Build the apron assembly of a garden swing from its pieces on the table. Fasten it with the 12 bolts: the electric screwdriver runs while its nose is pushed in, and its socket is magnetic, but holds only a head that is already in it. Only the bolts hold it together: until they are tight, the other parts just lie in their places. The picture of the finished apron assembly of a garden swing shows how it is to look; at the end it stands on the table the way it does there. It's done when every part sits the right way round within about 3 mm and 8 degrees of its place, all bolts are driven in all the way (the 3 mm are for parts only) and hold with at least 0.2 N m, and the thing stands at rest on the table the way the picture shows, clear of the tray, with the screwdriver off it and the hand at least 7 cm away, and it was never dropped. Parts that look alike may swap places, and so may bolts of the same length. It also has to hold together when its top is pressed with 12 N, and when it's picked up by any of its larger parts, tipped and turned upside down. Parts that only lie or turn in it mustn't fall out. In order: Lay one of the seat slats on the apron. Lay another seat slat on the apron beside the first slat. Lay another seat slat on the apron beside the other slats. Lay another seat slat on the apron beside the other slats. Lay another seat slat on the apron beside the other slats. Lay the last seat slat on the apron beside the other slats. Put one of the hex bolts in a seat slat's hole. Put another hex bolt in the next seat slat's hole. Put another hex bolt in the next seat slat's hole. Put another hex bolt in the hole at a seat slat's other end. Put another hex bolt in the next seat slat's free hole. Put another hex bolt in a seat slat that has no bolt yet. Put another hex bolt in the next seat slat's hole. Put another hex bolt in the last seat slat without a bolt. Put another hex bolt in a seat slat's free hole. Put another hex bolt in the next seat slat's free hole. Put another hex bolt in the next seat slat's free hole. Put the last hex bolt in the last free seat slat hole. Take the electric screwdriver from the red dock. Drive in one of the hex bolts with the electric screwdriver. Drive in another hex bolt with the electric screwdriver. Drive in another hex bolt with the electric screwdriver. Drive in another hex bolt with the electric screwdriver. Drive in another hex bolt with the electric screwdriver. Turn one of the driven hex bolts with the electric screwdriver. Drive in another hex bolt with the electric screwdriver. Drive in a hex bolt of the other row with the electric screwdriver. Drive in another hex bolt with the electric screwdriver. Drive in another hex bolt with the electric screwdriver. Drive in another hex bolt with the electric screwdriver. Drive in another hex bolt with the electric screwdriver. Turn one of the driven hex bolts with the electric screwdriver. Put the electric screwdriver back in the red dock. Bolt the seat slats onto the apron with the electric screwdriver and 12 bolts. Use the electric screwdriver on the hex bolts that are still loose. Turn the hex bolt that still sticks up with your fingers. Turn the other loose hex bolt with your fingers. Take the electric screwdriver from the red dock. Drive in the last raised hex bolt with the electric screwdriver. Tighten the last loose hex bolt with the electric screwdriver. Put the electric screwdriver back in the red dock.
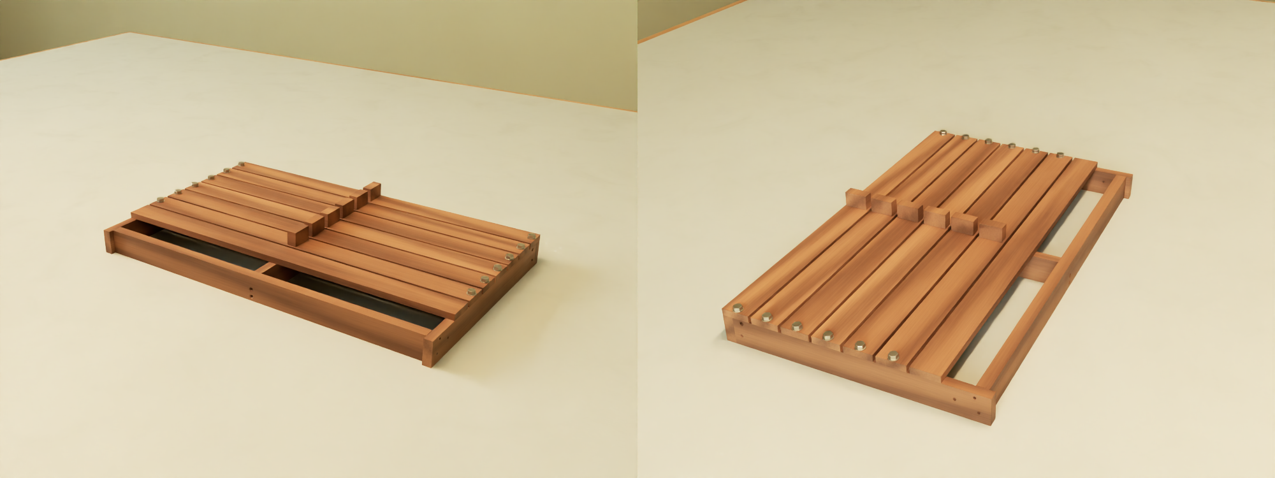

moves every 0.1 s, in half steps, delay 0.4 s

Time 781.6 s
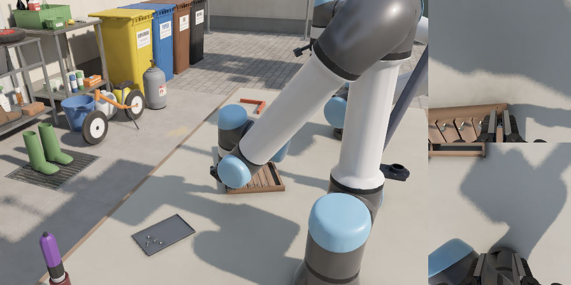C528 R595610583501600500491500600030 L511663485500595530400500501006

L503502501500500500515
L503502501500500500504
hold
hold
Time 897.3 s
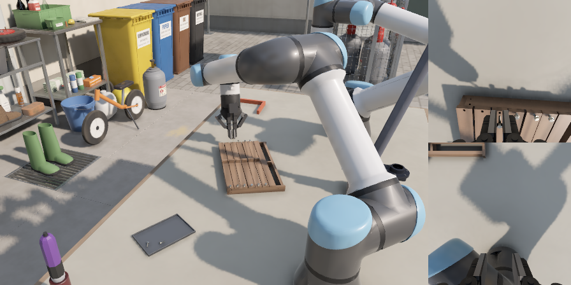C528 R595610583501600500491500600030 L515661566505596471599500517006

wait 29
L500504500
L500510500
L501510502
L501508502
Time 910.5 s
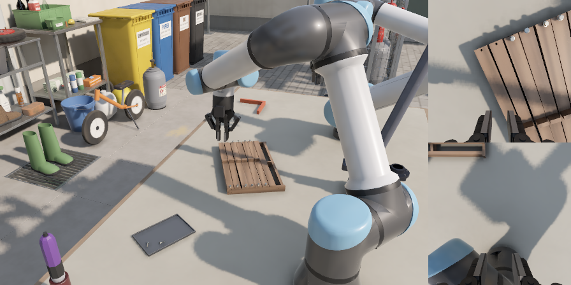C528 R595610583501600499491501600030 L504650541498600492594499465022

L482498459511534492500
L481498458511534492500
L479498454509534491500
L478500455508534489500
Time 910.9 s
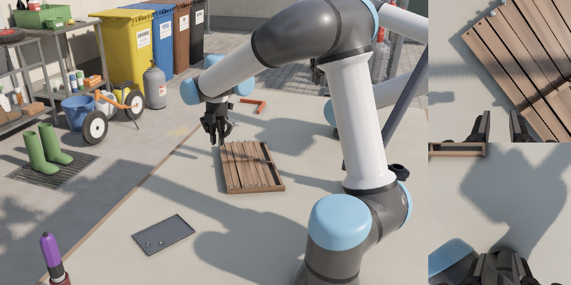C528 R595610583501600499491501600030 L500650532502600502581500442022

L478498455509534488500
L480498456508534489500
L480498456507534487500
L481500458506534485500
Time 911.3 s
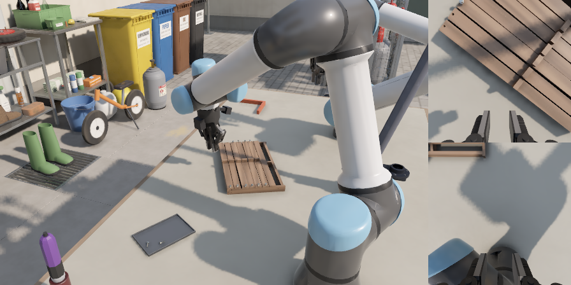C528 R595610583501600500491501600030 L495650523510599508563500423022

L481502458506534485500
L483500457504534486500
L481500453502534487500
L479500454501534486500
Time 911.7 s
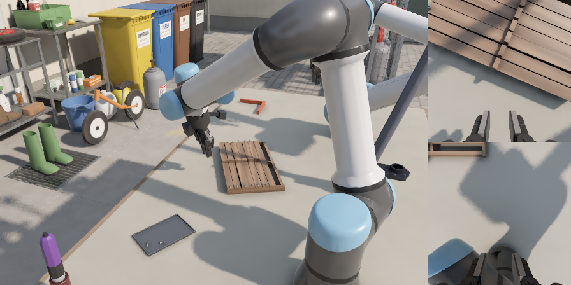C528 R595610583501600500491500600030 L491649513522597510541500409022

L478502455501536486500
L478502455500536484500
L480502456499534485500
L485504456497534486500
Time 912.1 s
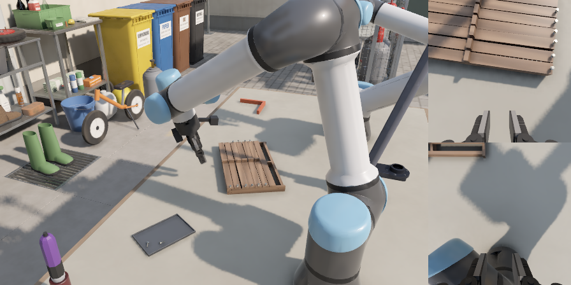C528 R595610583501600500491500600030 L487649503533594506517501401022

L484502454497534486500
L481500453497536486500
L479498454495536487500
L479500454492534486500
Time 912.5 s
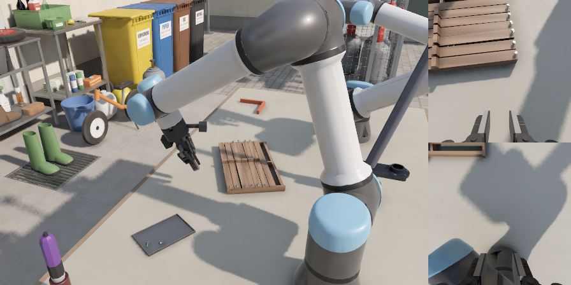C528 R595610583501600500491500600030 L483650493544590496491501400022

L479502454492534486500
L479502454492536486500
L480502456492536489500
L479502457492536489500
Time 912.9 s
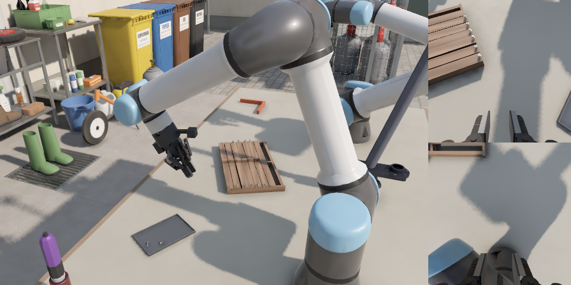C528 R595610583501600500491500600030 L479650483550585482465501406022

L480502456489536488500
L482502455488534491500
L481502453488536491500
L479500454488536491500
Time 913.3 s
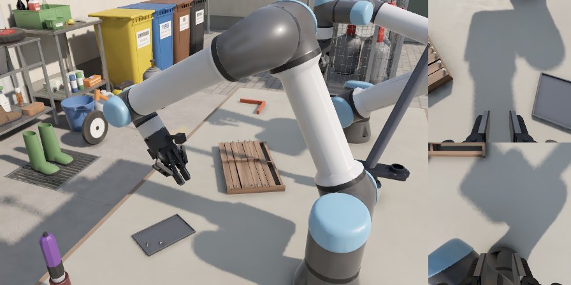C528 R595610583501600500491500600030 L474650473551578465442501419022

L480502456486536492500
L478504455487536493500
L478504455485536494500
L478504455485536494500
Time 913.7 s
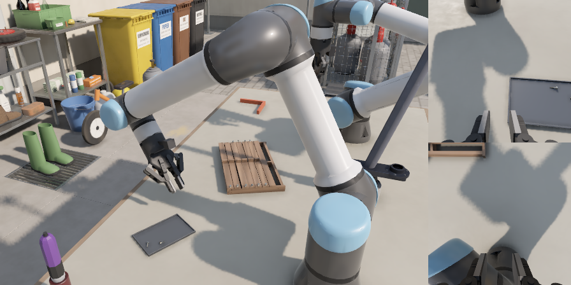C528 R595610583501600500491500600030 L470650463546571447423501436022

L479504457486536496500
L480504459486536499500
L480506459486536499500
L477510453486536499500
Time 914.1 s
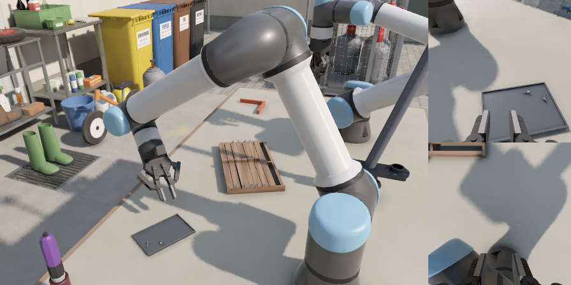C528 R595610583501600500491500600030 L465651453533563430409502459022

L474514448484536500500
L468526442485532501500
L465538440490528503500
L474546457495518503500
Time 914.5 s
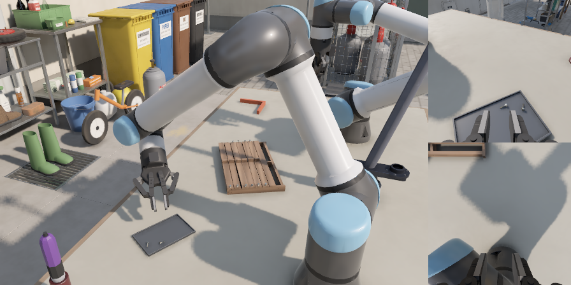C528 R595610583501600500491500600030 L460653443515555418401502483022

L489542483496508502500
L497528495
L500512500
hold
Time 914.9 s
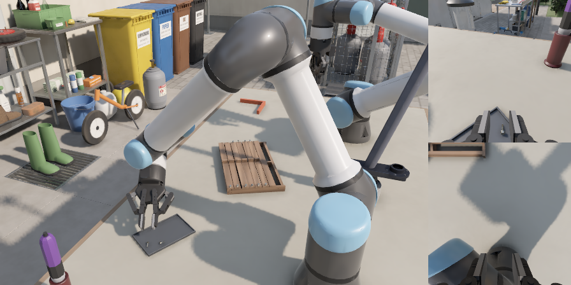C528 R595610583500600500492501600030 L454660432499548412400501502022

L500500500
hold
hold
hold
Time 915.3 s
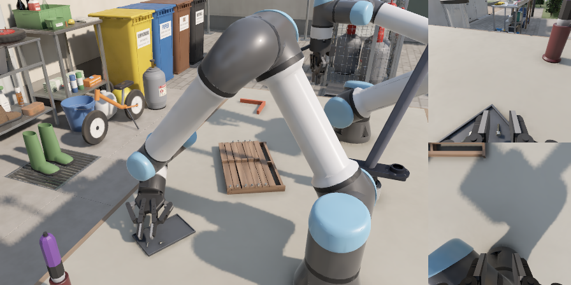C528 R595610583501600500491500600030 L454664431498547412400501503022

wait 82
L501504502500500500488
L501510502498498501500
L501516502498496501500
L501516502500494500500
L501512502
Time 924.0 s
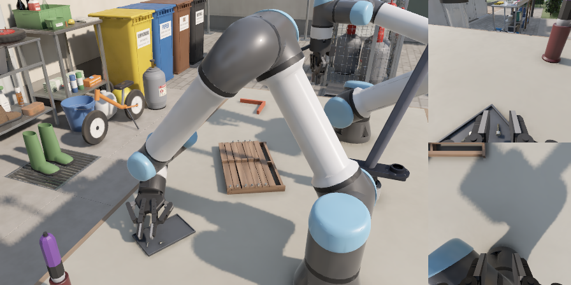C528 R595610583501600500491500600030 L454664431498547412400501503022

L501508502
L500506500
hold
hold
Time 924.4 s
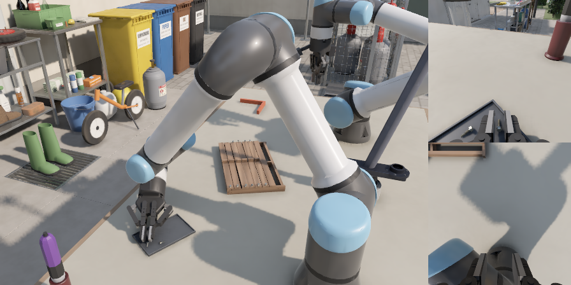C528 R595610583501600500491500600030 L454667432500547412400500500010

hold
hold
hold
hold
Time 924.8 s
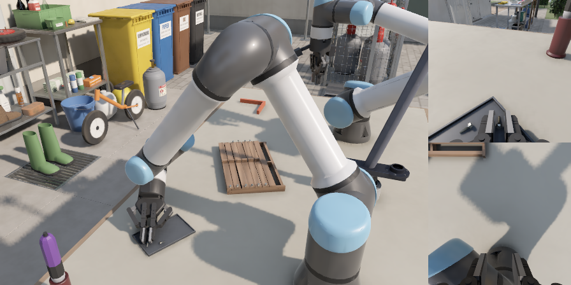C528 R595610583501600500491500600030 L454668432500547412400500500010

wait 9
L502502499
L502504499
L502504499
L500504500
hold
L500504500500500500495
L500504500500500500495
L500502500501500502495
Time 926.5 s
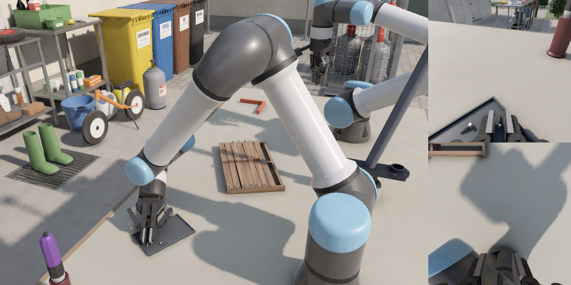C528 R595610583501600500491500600030 L454668432500547412400500500010

hold
hold
hold
hold
hold
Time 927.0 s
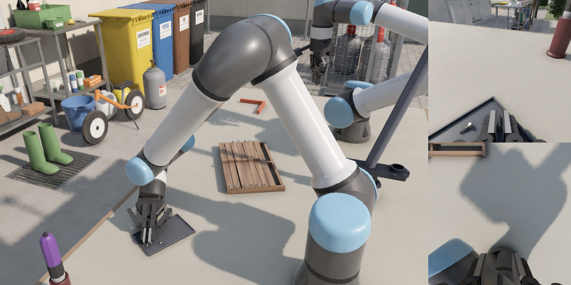C528 R595610583501600500491500600030 L454668432500547412400500500006

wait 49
L502484504
L504460507502498499500
L511446528504490500500
L522446552509480500500
L526460561512472500500
L526474556513466502500
L525486550513464502500
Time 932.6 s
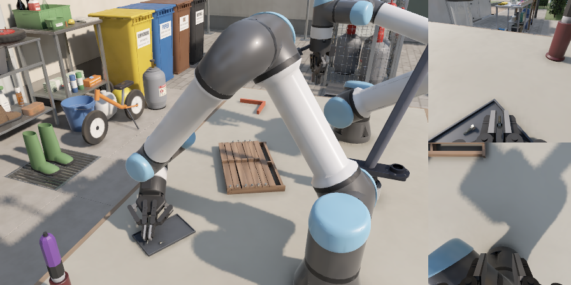C528 R595610583501600500491500600030 L455663433501547412400500498006

L523488547514462501500
L522492545514464501500
L520494544514464504500
L521496546513462507500
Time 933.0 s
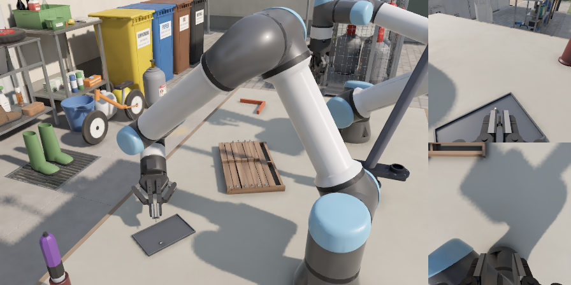C528 R595610583501600500491500600030 L460655445518555418402499478006

L521494546513462507500
L518494545513464507500
L515494544513464507500
L516494546514464508500
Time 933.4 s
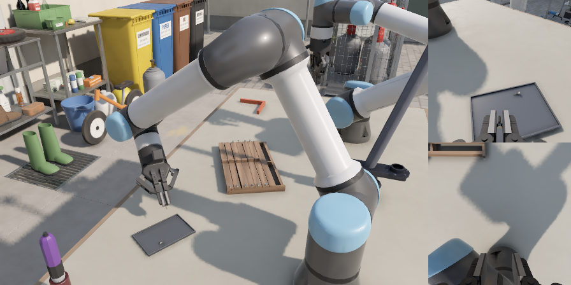C528 R595610583501600500491500600030 L465653455535564431411499454006

L517494548512464509500
L516496546510464510500
L516498546510464510500
L518496545508464511500
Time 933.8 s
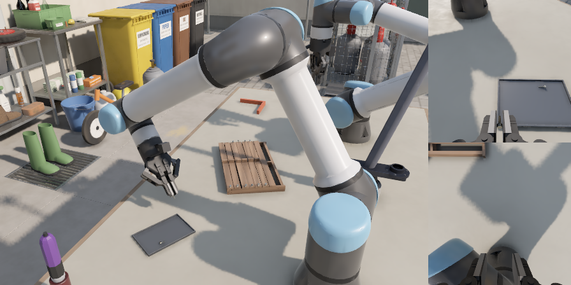C528 R595610583501600500491500600030 L469652465547571448427500432006

L519496547509464513500
L520496548509464513500
L521496548507464512500
L519494547505464513500
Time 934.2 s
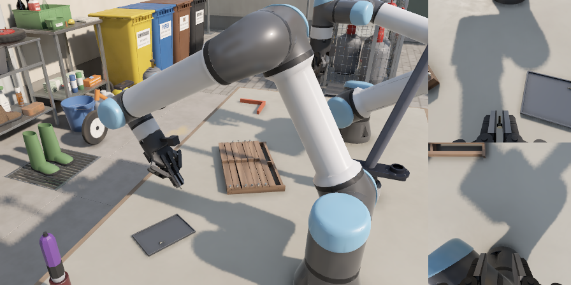C528 R595610583501600500491500600030 L473651475552578466446500416006

L518496545506466515500
L519498547504466516500
L520498548503464514500
L519498547503464514500
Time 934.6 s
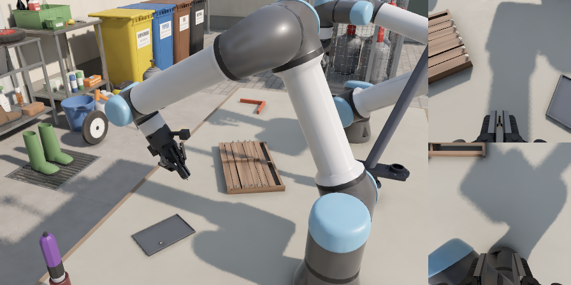C528 R595610583501600500491500600030 L477650485551585484470500405006

L519498547501466515500
L519496547500466516500
L517498543499466514500
L517496543499464514500
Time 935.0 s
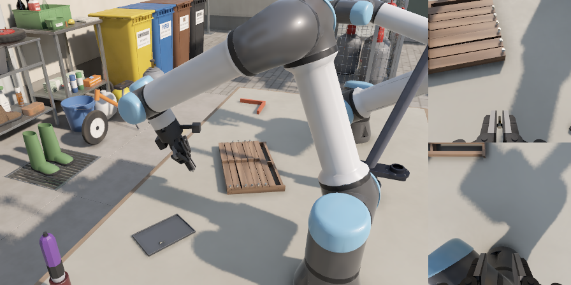C528 R595610583501600500491500600030 L481649495544590498496500400006

L515498544499464514500
L515498544497466515500
L515498544496466514500
L516496541496466514500
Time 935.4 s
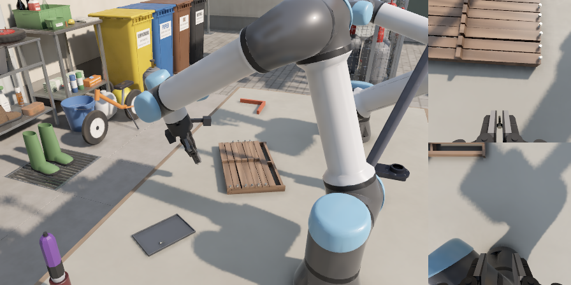C528 R595610583501600500491500600030 L485649505533594506521499402006

L518498541493466513500
L517498543493466513500
L514500542491466512500
L513500545491466512500
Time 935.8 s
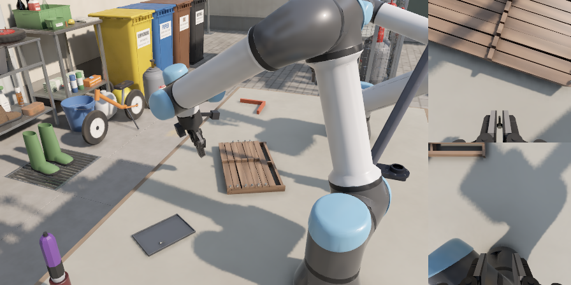C528 R595610583501600500491500600030 L488648515520597510546500411006

L515500544491466512500
L520498544490466510500
L520498541489466508500
L519498542490466508500
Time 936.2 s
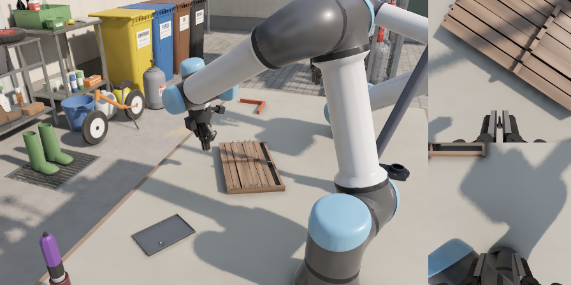C528 R595610583501600500491500600030 L492648524509599508567500426006

L518500545489468508500
L518500545488468507500
L517500543488466507500
L519500542487466505500
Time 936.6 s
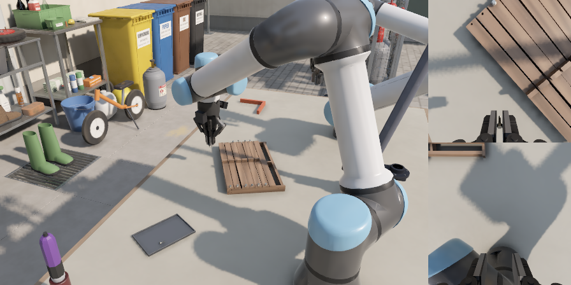C528 R595610583501600500491500600030 L496647533501600500584500446006

L521502543486466503500
L520504544486466503500
L519506542488466502500
L522508545487466501500
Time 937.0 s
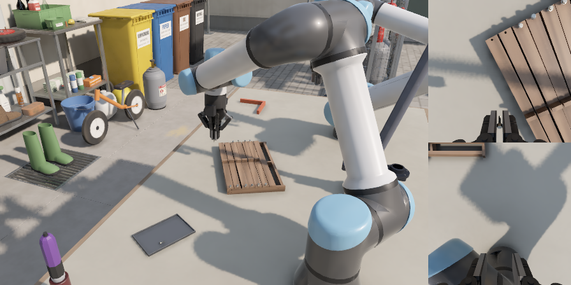C528 R595610583501600500491500600030 L500647543496600491595500469006

L522510549486468499500
L525518557487472498500
L524530564490474499500
L517540548493484499500
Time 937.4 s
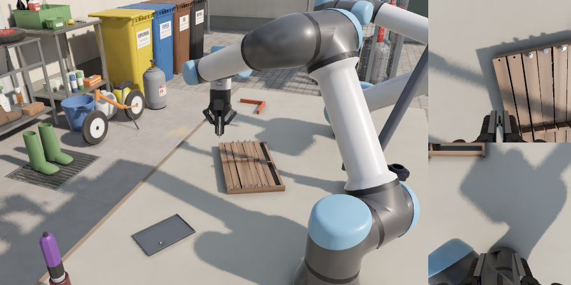C528 R595610583501600500491500600030 L504648552498598480600500495006

L507542521497494499500
L500528504
L500512500
hold
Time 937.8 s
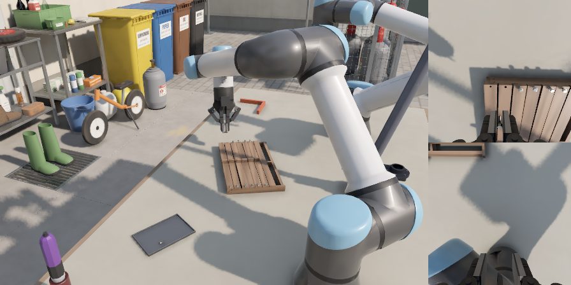C528 R595610583501600500491500600030 L509653565504596471599500515006

L500498500
hold
hold
hold
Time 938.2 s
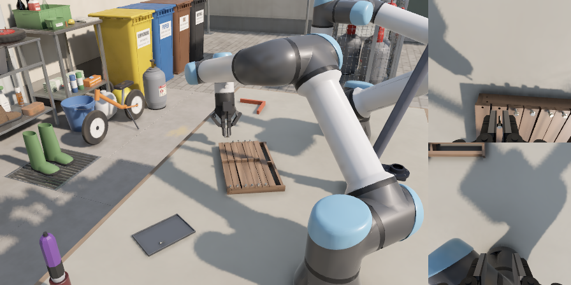C528 R595610583501600500492500600030 L510658566505595471599500516006

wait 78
L500506500
L499510498
L501512497
L500510500
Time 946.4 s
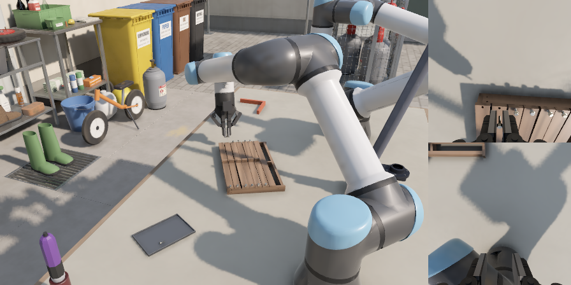C528 R595610583501600500491500600030 L510658566505596471599500516006

L500508500
L500506500
hold
hold
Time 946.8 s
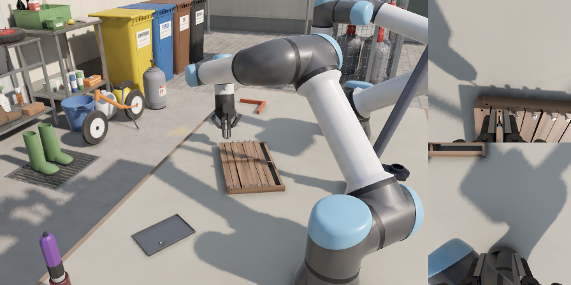C528 R595610583501600500491500600030 L510660566505595471599500516006

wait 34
L498500501
L498504501
L498508501
L500508500
L500506500
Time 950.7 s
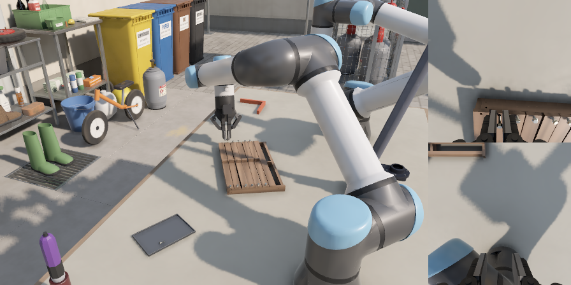C528 R595610583501600500491500600030 L510661566505596471599500516006

L500506500
hold
L500502500
hold
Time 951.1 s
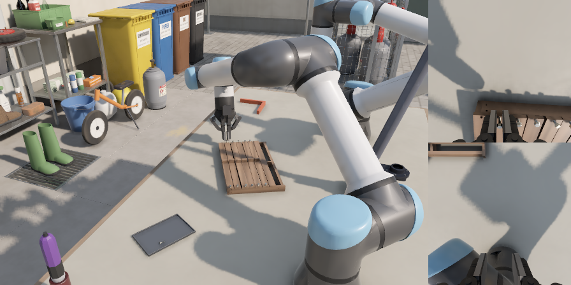C528 R595610583501600500491500600030 L509662566505595471599500516006

hold
hold
hold
hold
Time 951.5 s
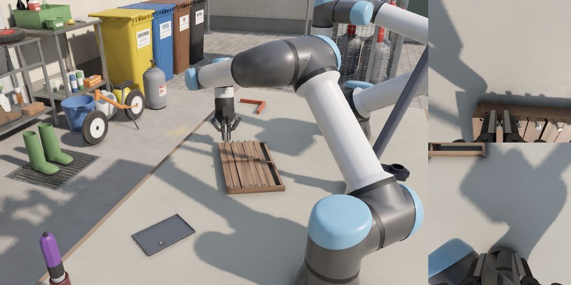C528 R595610583501600500491500600030 L509663566505595471599500516006

hold
hold
hold
hold
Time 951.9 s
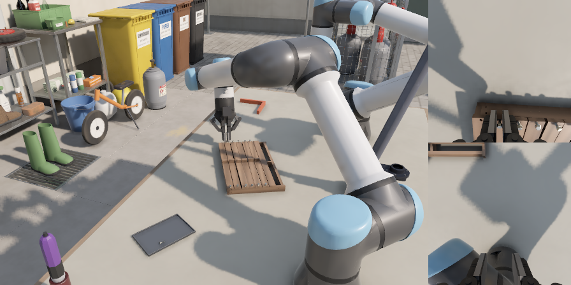C528 R595610583501600500491500600030 L509663566505595471599500516006

hold
hold
hold
hold
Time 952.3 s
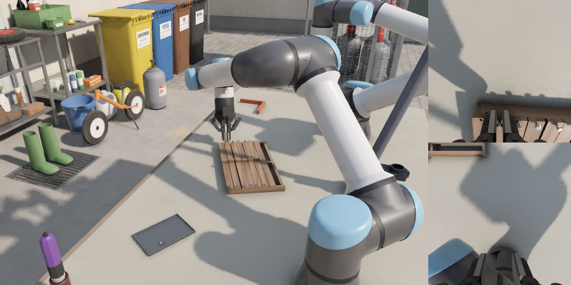C528 R595610583501600500491500600030 L509663566505595471599500516006

hold
hold
L502502499
hold
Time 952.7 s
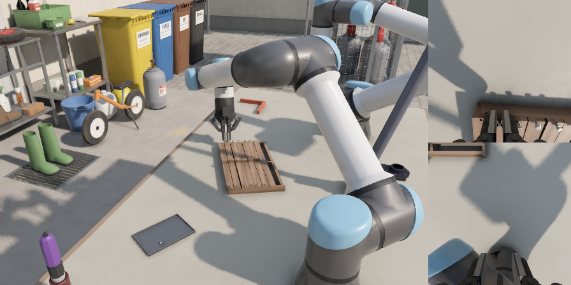C528 R595610583501600500491500600030 L509663566505595471599500516006

hold
hold
hold
hold
